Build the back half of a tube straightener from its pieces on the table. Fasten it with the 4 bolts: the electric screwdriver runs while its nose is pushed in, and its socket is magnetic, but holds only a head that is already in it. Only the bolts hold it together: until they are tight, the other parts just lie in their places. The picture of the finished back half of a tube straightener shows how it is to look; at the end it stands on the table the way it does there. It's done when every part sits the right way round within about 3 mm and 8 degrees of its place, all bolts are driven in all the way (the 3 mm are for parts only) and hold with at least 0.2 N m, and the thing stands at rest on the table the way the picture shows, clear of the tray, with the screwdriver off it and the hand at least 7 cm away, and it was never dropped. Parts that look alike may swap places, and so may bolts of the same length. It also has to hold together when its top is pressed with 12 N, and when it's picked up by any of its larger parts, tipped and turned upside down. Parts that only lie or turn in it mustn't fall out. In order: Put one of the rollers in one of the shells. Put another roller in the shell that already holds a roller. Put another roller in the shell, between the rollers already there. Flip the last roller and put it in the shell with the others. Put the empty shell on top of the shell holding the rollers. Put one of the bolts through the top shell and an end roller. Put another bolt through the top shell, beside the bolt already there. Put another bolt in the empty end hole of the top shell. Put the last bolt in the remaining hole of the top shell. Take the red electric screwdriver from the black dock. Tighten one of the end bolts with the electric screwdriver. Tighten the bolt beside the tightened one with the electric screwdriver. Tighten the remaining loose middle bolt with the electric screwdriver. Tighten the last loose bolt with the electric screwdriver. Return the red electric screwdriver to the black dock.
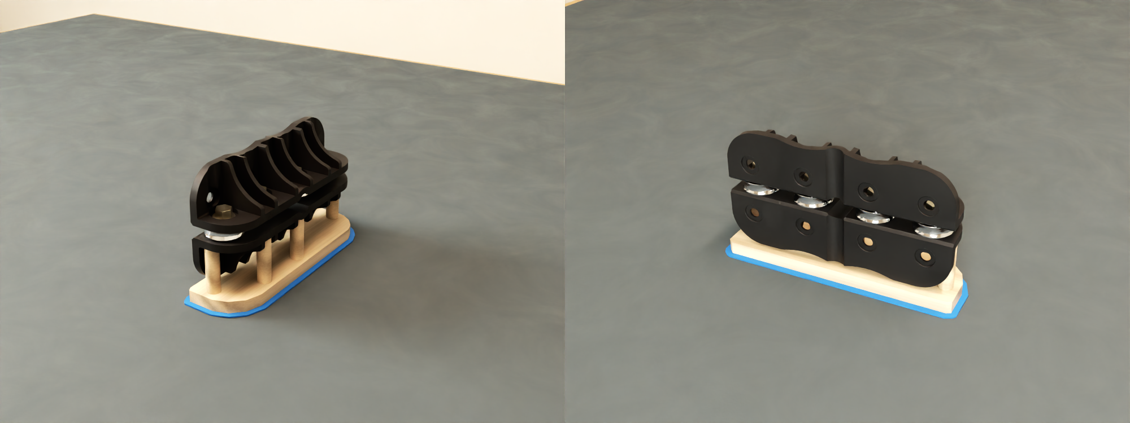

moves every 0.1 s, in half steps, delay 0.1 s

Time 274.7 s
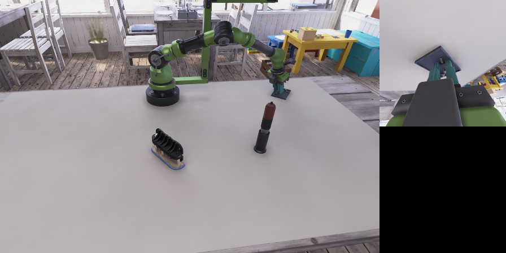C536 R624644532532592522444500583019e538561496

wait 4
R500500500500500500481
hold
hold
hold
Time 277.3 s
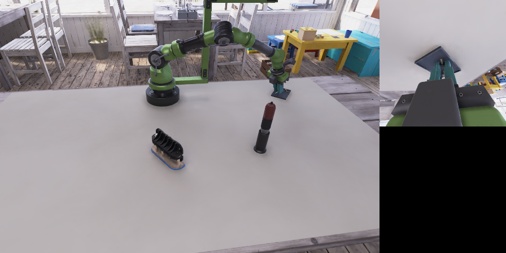C536 R623643532532592522444500583014e538561496

R485474489500494500500
R468480476500488500500
R453488464500482500500
R441498454500476500500
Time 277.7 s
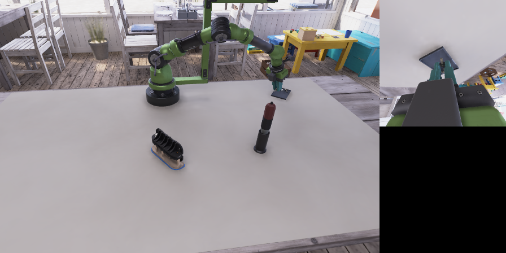C536 R619638529531592523439500579014e534557493

R429502444501472502500
R422504437501470502500e446490426
R419504437500468500500
R418504435500468500500
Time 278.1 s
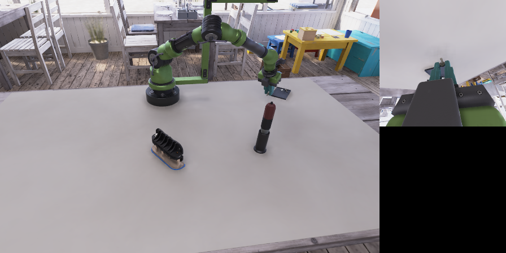C536 R604639516526592529424500565014e524552480

R415500435501468502500
R415500435500468503500
R418502435500468503500e437504451
R419504437501468502500
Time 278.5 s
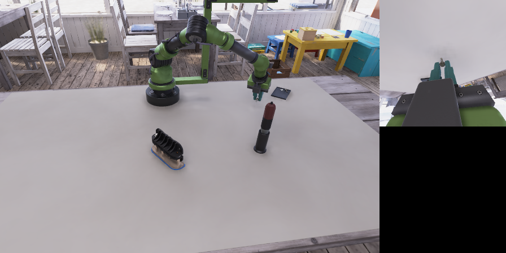C536 R584639501517592534410500543014e507550465

R419504437501468502500
R419504440500468500500
R420504438498468501500
R424504441498468501500e445506477
